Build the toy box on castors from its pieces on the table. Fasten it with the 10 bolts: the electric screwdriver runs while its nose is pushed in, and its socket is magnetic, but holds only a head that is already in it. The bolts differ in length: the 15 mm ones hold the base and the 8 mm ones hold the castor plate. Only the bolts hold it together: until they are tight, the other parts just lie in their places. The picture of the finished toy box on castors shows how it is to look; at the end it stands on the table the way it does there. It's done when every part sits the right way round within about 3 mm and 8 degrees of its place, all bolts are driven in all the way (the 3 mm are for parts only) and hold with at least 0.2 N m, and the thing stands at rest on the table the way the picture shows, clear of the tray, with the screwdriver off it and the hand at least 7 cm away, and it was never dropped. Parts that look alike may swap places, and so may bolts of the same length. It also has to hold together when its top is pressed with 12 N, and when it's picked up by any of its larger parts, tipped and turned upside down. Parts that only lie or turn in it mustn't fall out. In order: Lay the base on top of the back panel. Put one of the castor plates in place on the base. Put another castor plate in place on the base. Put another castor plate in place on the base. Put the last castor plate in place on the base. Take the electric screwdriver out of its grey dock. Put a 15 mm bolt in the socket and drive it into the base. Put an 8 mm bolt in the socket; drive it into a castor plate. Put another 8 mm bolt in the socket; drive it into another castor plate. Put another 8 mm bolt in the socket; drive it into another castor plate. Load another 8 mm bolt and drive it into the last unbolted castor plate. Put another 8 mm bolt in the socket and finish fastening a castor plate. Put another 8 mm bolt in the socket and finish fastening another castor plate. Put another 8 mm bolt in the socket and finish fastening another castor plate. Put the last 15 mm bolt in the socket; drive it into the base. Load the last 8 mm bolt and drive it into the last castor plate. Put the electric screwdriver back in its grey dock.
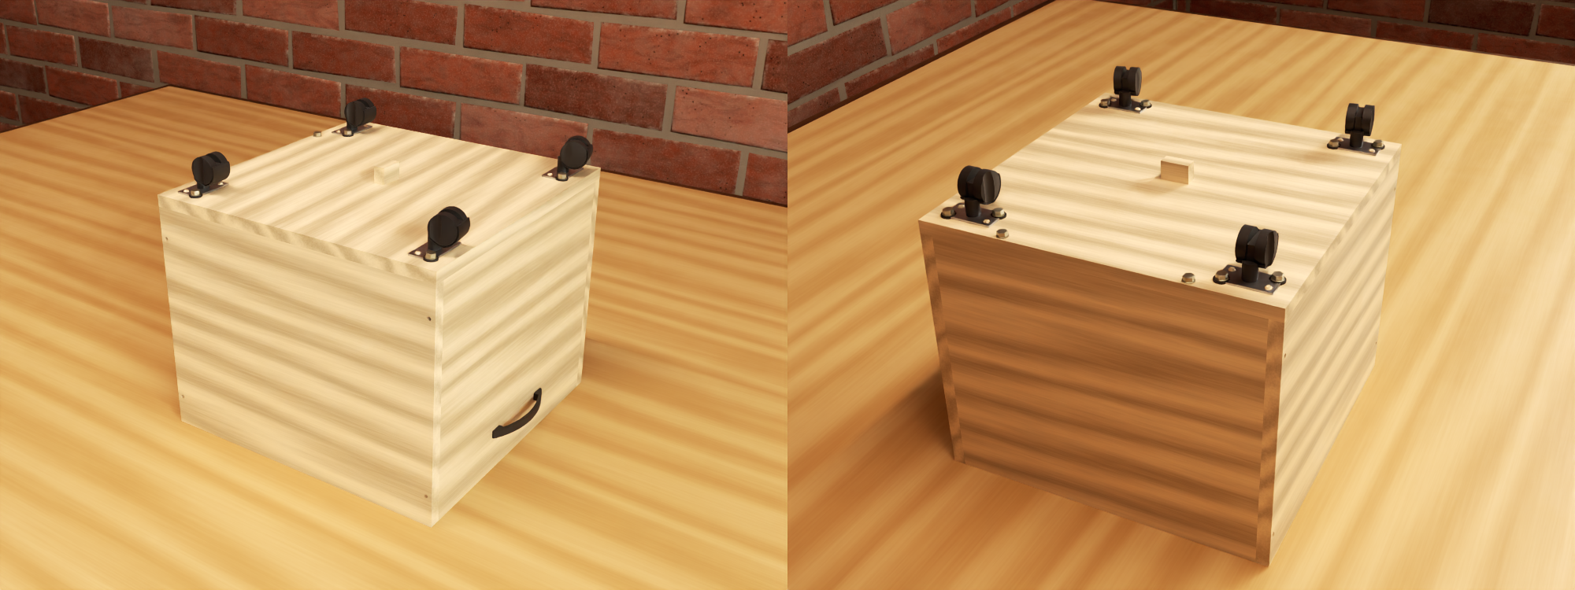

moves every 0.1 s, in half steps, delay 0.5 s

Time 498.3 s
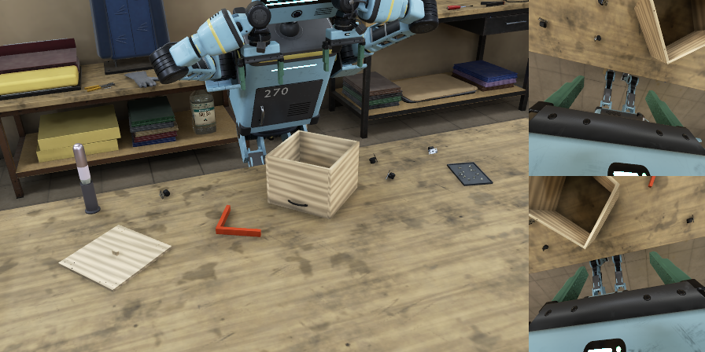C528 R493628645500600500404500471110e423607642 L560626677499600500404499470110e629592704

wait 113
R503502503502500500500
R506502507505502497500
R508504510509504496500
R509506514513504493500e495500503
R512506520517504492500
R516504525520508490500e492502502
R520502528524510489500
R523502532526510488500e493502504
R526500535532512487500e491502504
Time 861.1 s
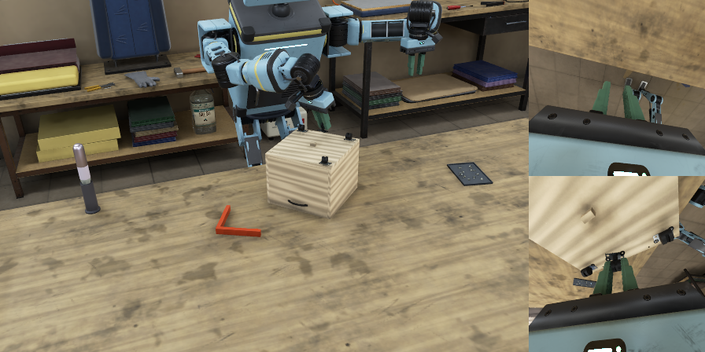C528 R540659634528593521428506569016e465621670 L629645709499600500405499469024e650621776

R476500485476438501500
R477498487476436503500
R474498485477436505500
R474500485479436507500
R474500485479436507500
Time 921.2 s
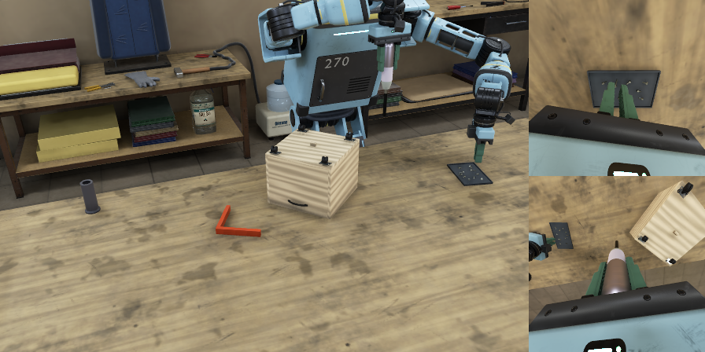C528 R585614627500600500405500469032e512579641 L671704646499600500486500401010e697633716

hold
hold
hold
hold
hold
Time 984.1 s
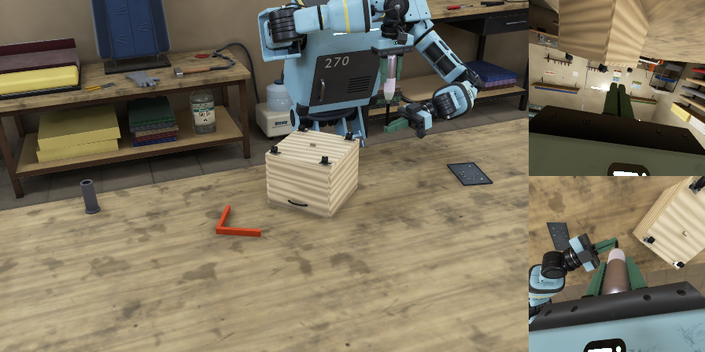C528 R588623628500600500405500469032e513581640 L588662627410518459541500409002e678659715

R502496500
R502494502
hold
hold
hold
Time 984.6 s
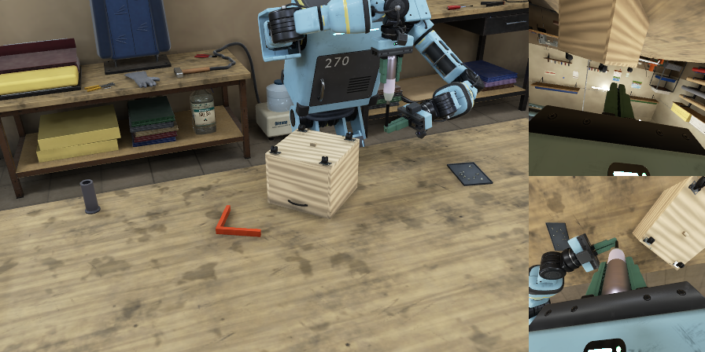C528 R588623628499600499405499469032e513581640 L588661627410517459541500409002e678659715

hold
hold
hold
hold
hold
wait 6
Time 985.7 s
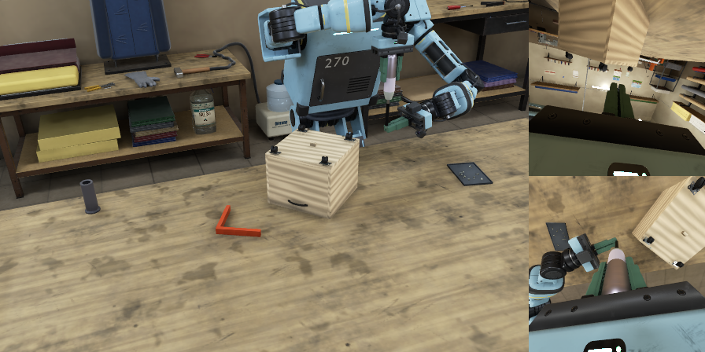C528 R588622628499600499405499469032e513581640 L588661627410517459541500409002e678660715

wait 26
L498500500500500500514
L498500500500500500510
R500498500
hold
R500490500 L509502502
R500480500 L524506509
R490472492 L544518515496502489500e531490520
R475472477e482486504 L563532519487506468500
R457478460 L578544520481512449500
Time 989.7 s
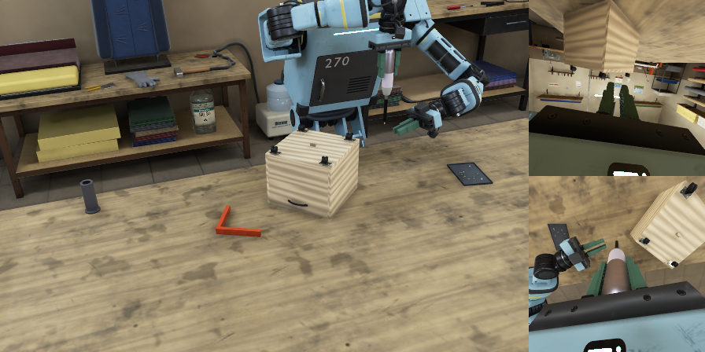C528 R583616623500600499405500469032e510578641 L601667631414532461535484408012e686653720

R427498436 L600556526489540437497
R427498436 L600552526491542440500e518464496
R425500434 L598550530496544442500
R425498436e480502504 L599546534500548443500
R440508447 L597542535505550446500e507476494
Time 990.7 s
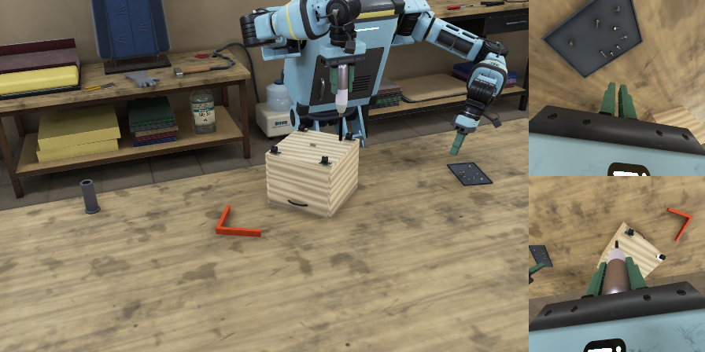C528 R545616590501600499405500469032e491583641 L654694646475596488435474429008e699633722

R500508502 L502518500
R500504502 L498512500
R498502500 L500506500
R498502500 L500504500
hold
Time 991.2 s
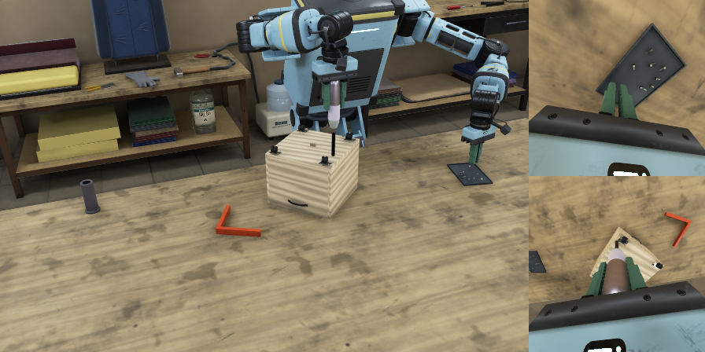C528 R542627588500600500405500469032e488588640 L670707651499600500414499449008e699634720

R500500502
hold
hold
R498498500
hold
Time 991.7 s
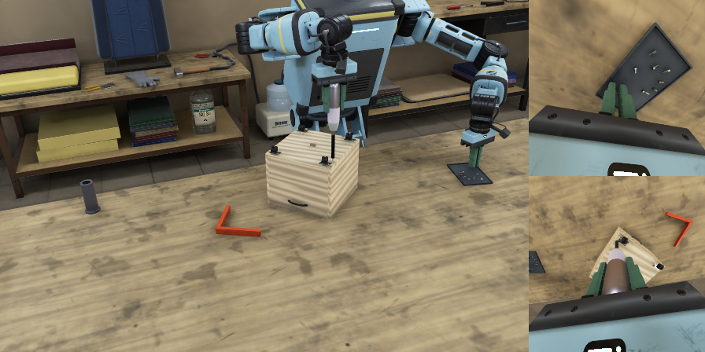C528 R542629588500600500405500469032e488589640 L670709651500600500414500449008e698635720

hold
hold
hold
hold
hold
hold
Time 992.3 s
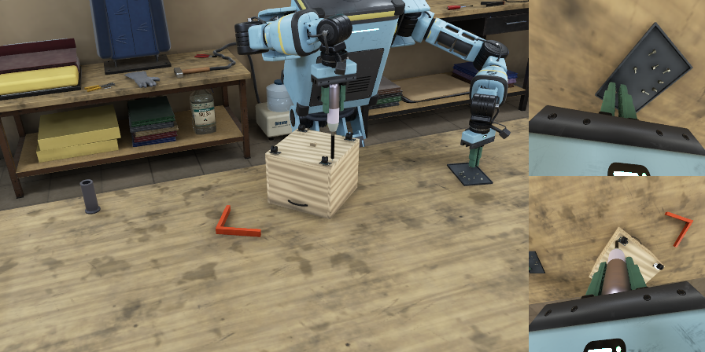C528 R542629588500600500405500469032e487589641 L670708650500600500414500449008e698635720

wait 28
R496500499
R494500499
R491502498
hold
R498502498
hold
R500500500
R500500502
hold
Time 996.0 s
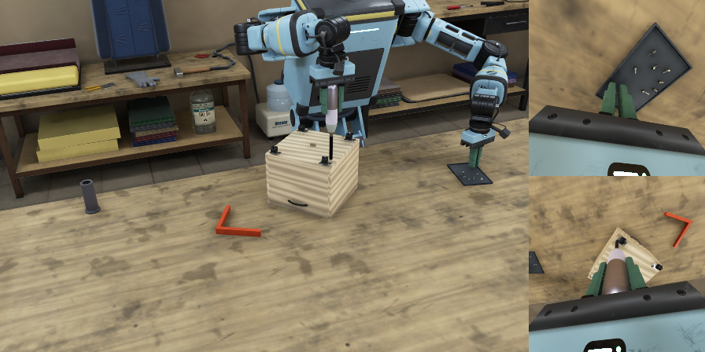C528 R540630588500600500405500469032e486590641 L670708650500600500414500449008e698635720

R500500500
R498500500
R498500502
R499500504
R499500504
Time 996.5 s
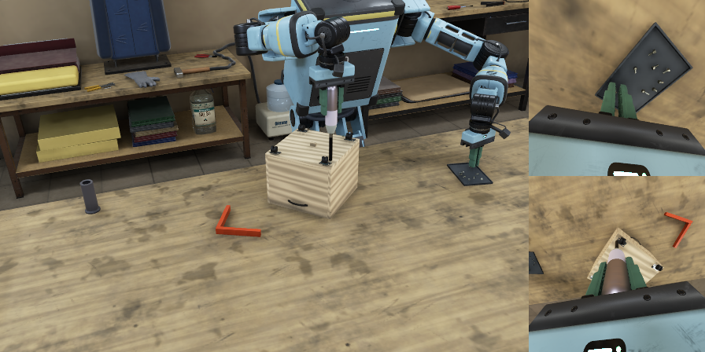C528 R540630588500600500405500469032e486590641 L670708650500600500414500449008e698635720

R498500502
hold
R500500500
R500502500
R500502500
hold
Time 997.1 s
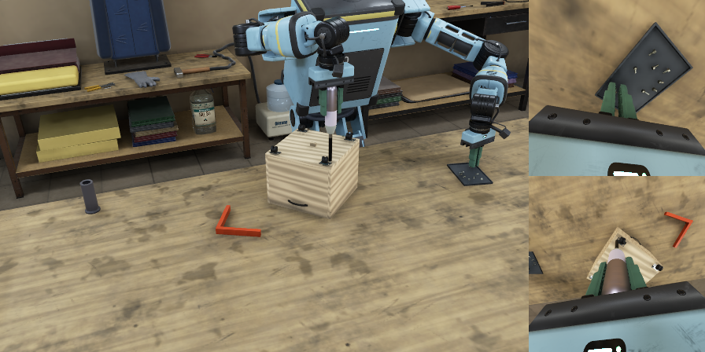C528 R540631588500600499405500469032e485590641 L670709650500600500414500449008e698635720

R498500500
hold
hold
R500498500
hold
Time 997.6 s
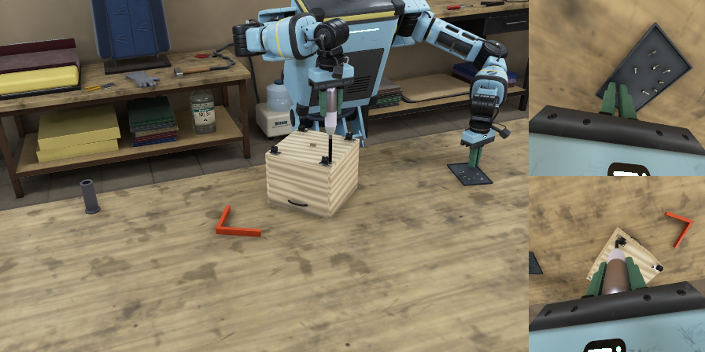C528 R540631588500600500405500469032e485591641 L670708650500600500414500449008e698635720

hold
hold
hold
hold
hold
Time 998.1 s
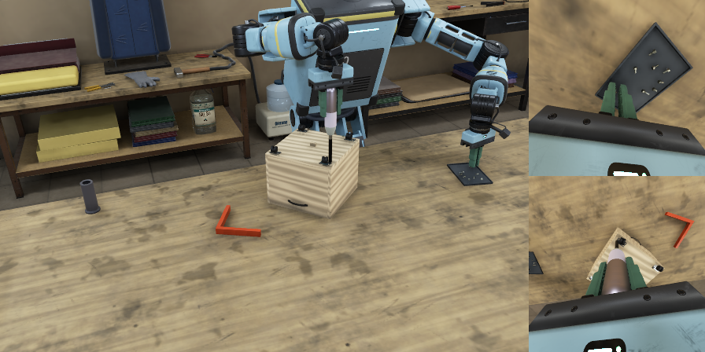C528 R540631588500600500405500469032e485591641 L670708650500600500414500449008e698635720

hold
hold
hold
hold
R498498500500500502500
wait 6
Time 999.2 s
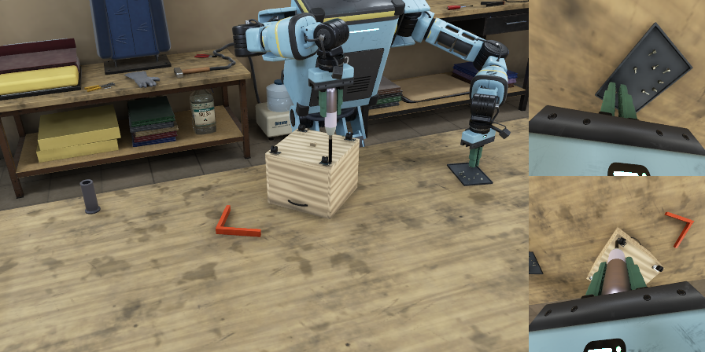C528 R540631588500600500405500469032e485591641 L670708650500600500414499449008e698635720

hold
hold
hold
hold
hold
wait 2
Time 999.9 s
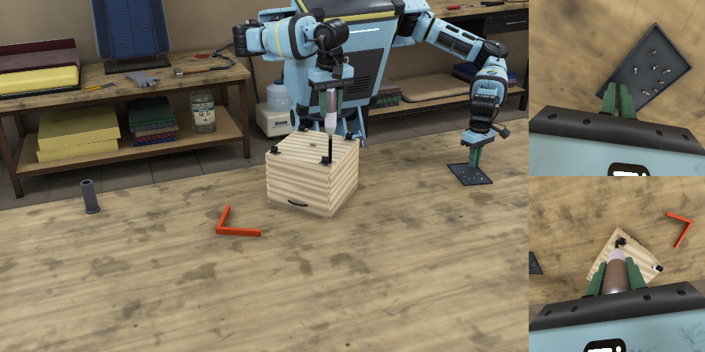C528 R540631588500600500405500469032e485591641 L670708650500600500414499449008e698635720

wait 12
R500502502 L498500500
R499504504 L498502500
R498506502 L498504502
R498510500 L500504502
R498512500 L500506500
R498512500 L502508498
R498512500 L502506498
R500510500 L500504498
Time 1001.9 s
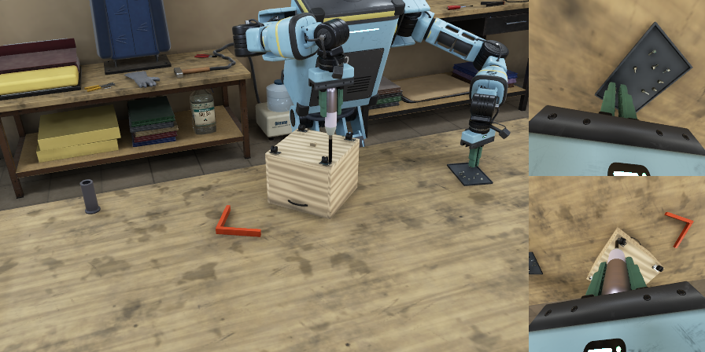C528 R540632588500600499405500469032e485591641 L670709651500600500414499449008e698635720

L498504498
R500508502 L498506500
R498508502
L500502500
hold
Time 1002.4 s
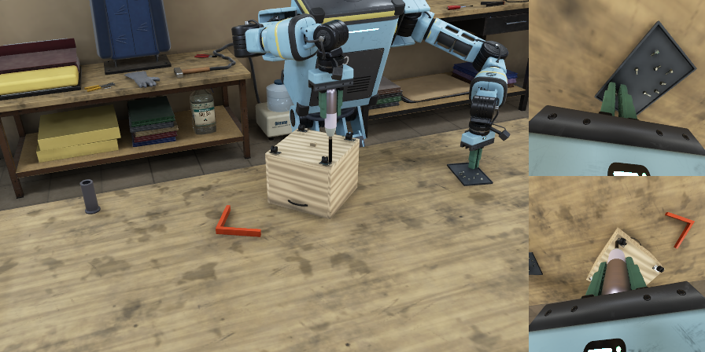C528 R540632588500600499405500469032e485591641 L670710651500600500414499449008e698636720

L500502500500500500503
L500502500500500500503
L500502500500500500496
R500510500
hold
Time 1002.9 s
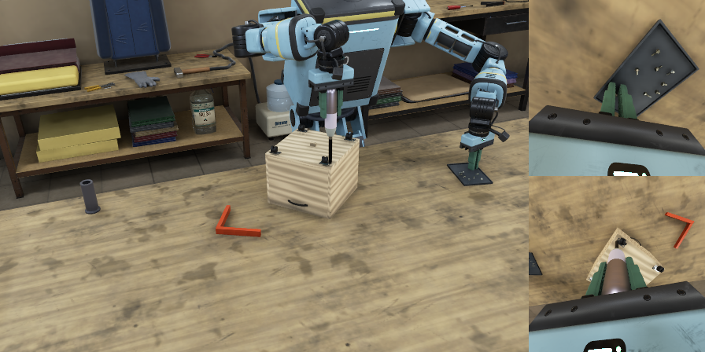C528 R540632588500600499405500469032e485591641 L670711651500600500414499449008e698636720

hold
hold
L496502501
L495500503
L495500505
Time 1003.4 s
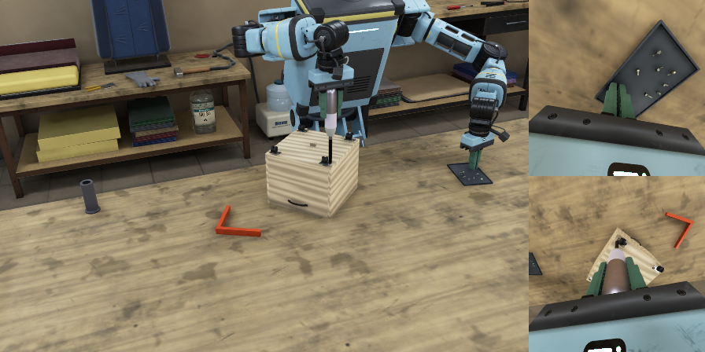C528 R540633588500600499405500469032e485591641 L670711651500600500414500449004e698636720

R498508500 L497500505
hold
hold
L502500500500500500495
hold
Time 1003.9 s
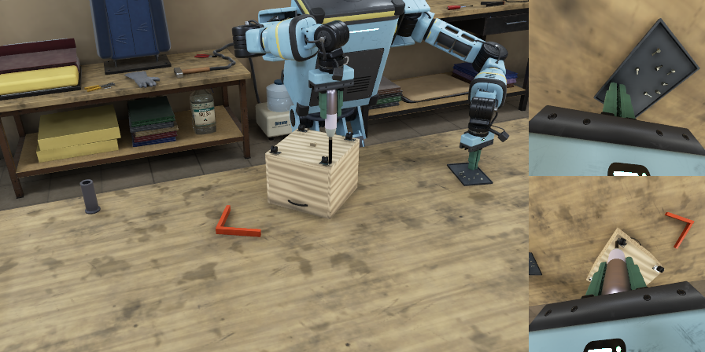C528 R540633588500600499405500469032e485591641 L669711651500600500414499449003e698636720

hold
hold
hold
hold
hold
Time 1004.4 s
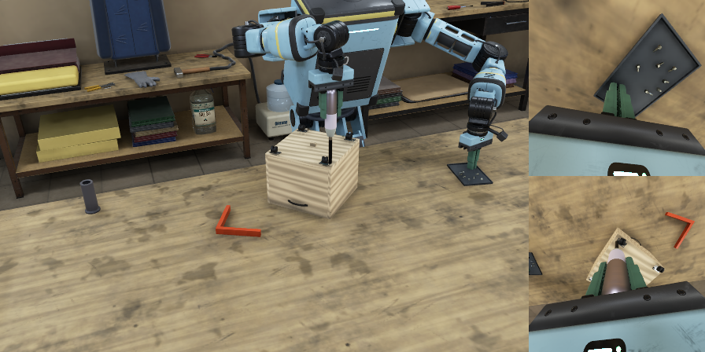C528 R540633588500600499405500469032e485591641 L669711652500600499414499449002e698636721

hold
hold
hold
hold
L498498498
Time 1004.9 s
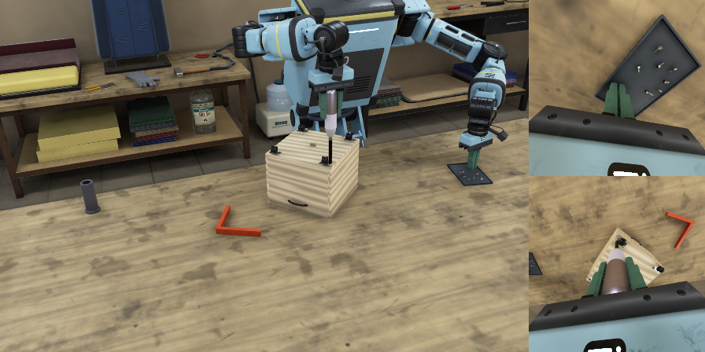C528 R540633588500600499405500469032e485591641 L669711652500600499414499449002e698636721

L498484498
R500510502 L491468498500498502500
L469460488495484513500
L440458478492470528500
L417456473490460539500e502504502
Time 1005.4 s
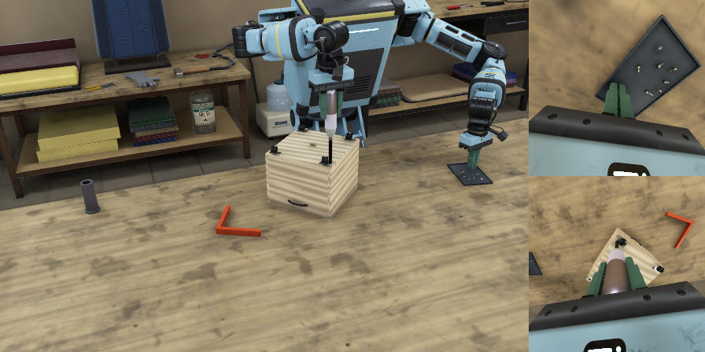C528 R540633588500600499405500469032e485591641 L669711652500600499414499449002e698636721

Re500498500 L406456469491454545500
R498508500 L401454468494454548500
L399450468497456552500
L401448468501456553500
L404446469503458554500e485522497
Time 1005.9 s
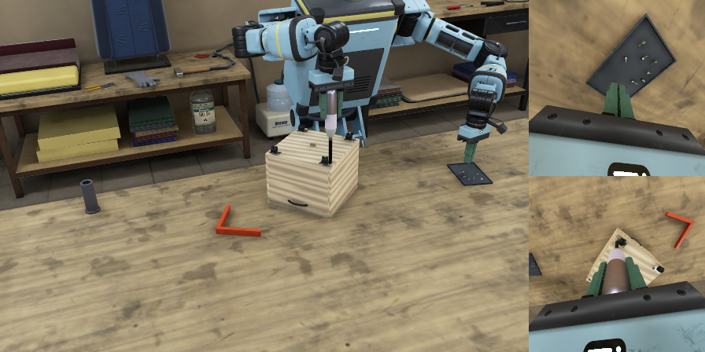C528 R540633588500600499405500469032e485592641 L660702649486599494424485437002e699635721

L402446470508462556500
L400444474510464555500
L401446476512466557500
L407444475514470558500
L407442475519474561500e467538487
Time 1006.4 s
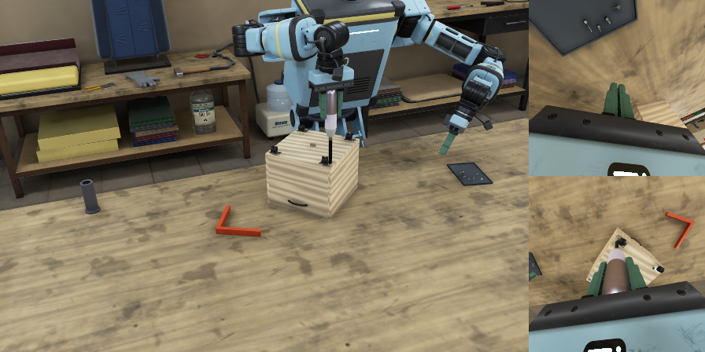C528 R540633588500600499405500469032e485591641 L633689640449583478471459414002e696641721

L409442474519478559500
L419448474517482554500
L432458478516488546500
L454470483511492534500
L471480490509496523500
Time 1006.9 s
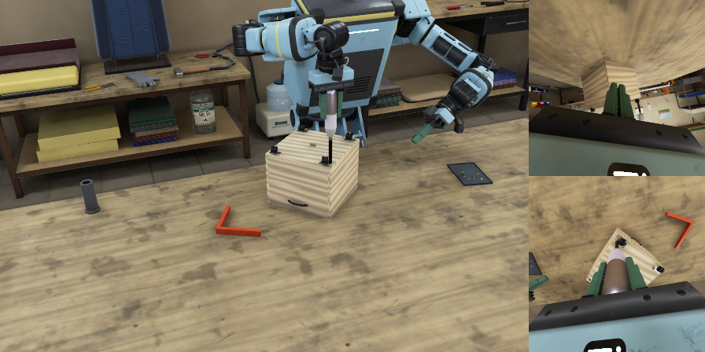C528 R540633588500600499405500469032e485591641 L607673633421551465520469407002e689651718

L485490495505498513500
L491496496502498508500
L495500497501498504500
L496500499500500502500
hold
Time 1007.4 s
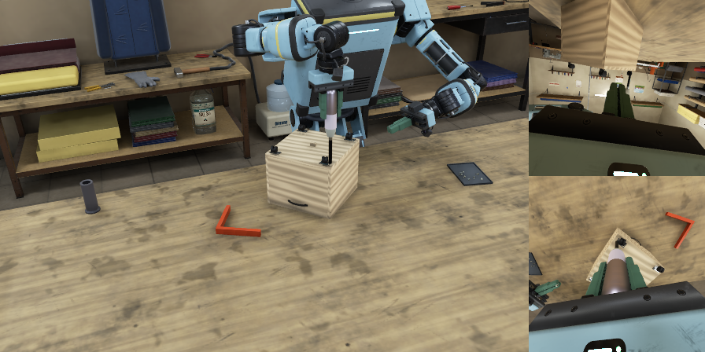C528 R540633588500600499405500469032e485591641 L589662628411521460540496409002e678660714

hold
hold
hold
hold
hold
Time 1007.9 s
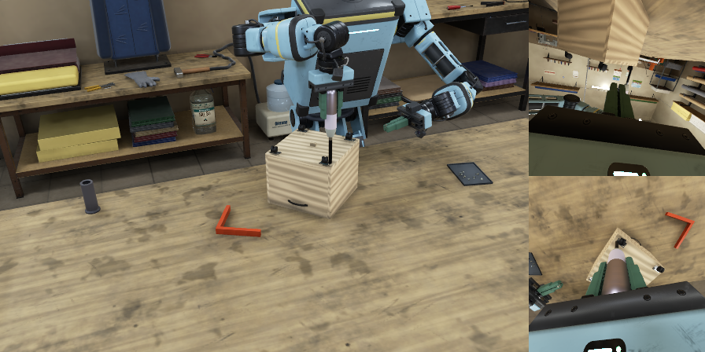C528 R540633588500600499405500469032e485591641 L587661627410516459541500409002e677661714

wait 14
R500504500
R500502500
R500500502
R500500502
hold
R500504500
R500508500
R500510502
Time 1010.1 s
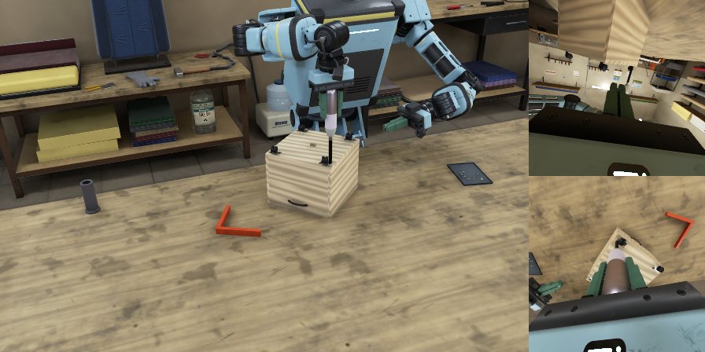C528 R540633588500600499405500469032e485590641 L587661627410516460541500409002e677661714

R498512502
R498512502
hold
hold
hold
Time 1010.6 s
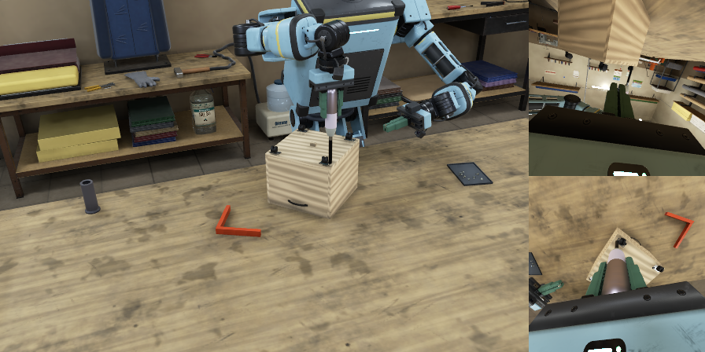C528 R540633588500600499405499469032e485590641 L587661627410516460541500409002e677661714

hold
hold
hold
hold
hold
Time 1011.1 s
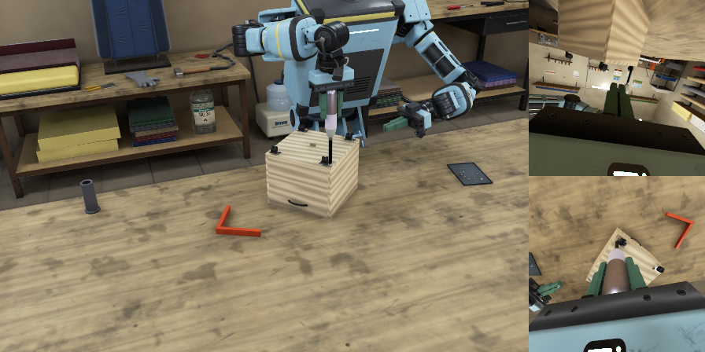C528 R540633588500600499405499469032e485591641 L587661627410516460541500409002e677661714

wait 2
R498506500
R500504500
R500502498502498502500
R500500500502494502500
R500500500502494500500
hold
R500500500
R500498500
R500496502
R500494502
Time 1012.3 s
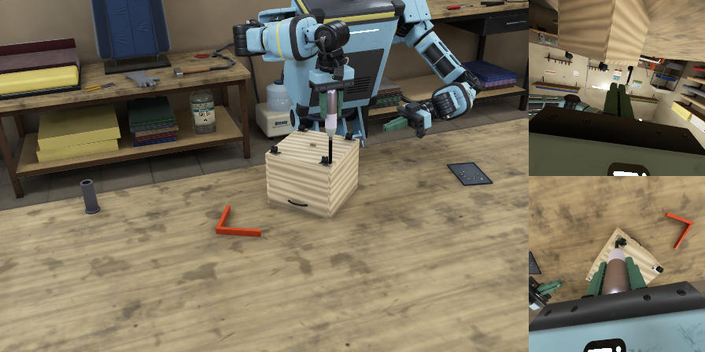C528 R540632588500600500406500466032e485591641 L587661627410516460541500409002e677661714

R500492500
R500488500
R500484500
R502484500 L500502500
R502478500 L500502500502500502500
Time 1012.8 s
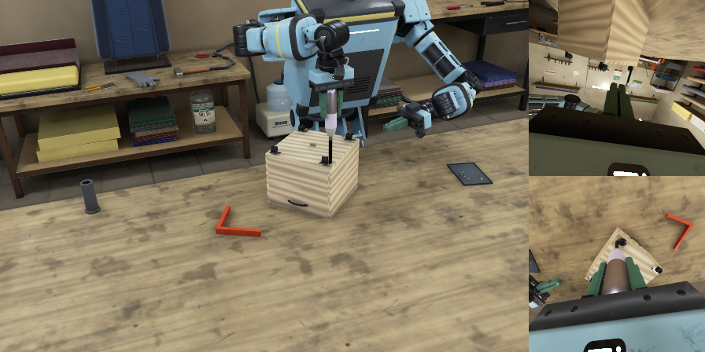C528 R540632588500600500406500466032e485591641 L587661627410516460541500409002e677661714

R502464502
R506446507500504500500 L500500500500500500500
R513432514500506500500
R532442528e517468505
R559468547
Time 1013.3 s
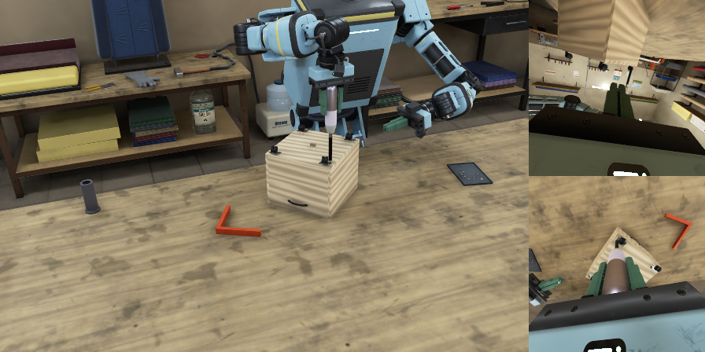C528 R540629588500600500406500466032e487589641 L587661627410516460541500409002e677661714

R574490562
R577496565e524490499
R575500564
R574500562
R572502562
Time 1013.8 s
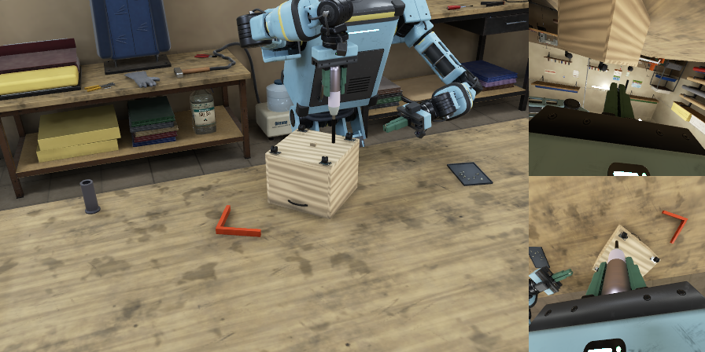C528 R546616592500600500405500468032e491582641 L587661627410516460541500409002e677661714

R572500562e541488500
R572498562
R572496562
R563500554
R545502539
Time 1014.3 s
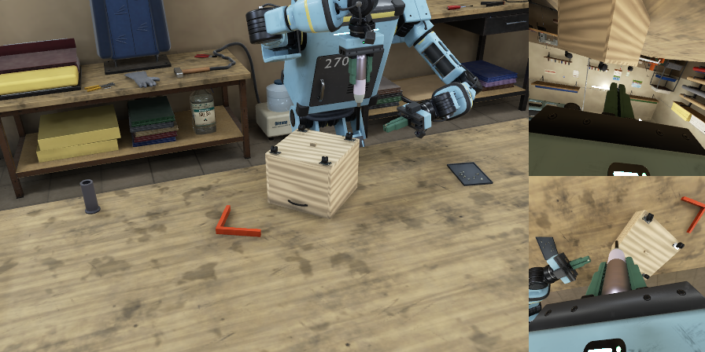C528 R566616609500600500405500468032e500581640 L587661627410516460541500409002e676661714

R528506527e519494502
R516508517
R508508509
R503510503
R500506502
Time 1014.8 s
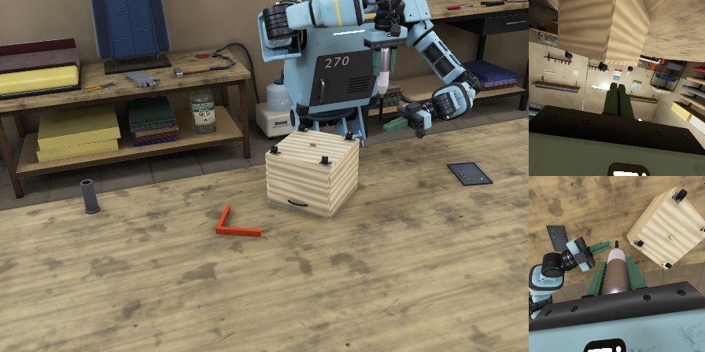C528 R584616625500600500405500468032e512579641 L587661627410516460541500409002e676661715

R500502500
hold
R500500500
hold
hold
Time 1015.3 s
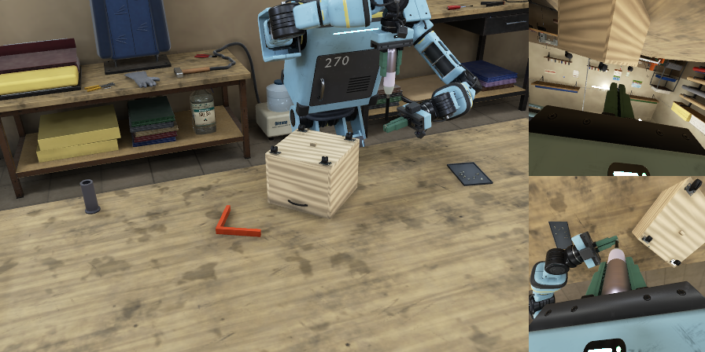C528 R588618628500600500405500468032e513579641 L587661627410516460541500409002e676661715

hold
hold
hold
hold
hold
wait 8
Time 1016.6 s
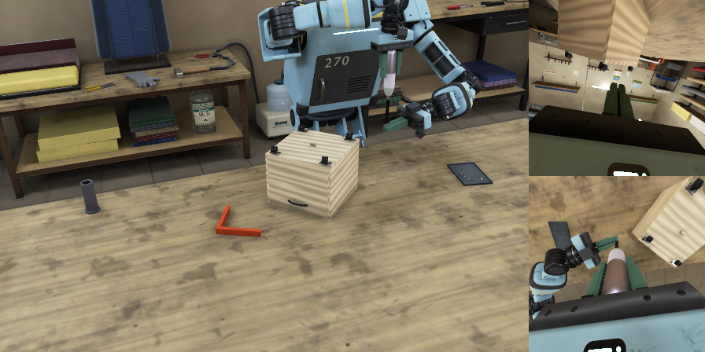C528 R588619628500600500405500468032e513579641 L587661627410516460541500409002e676661715

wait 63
R500500498
R500502498
R500504498
R500506498
R500506498
R500504500
R500504500
R500504500
R500506500
R500508500
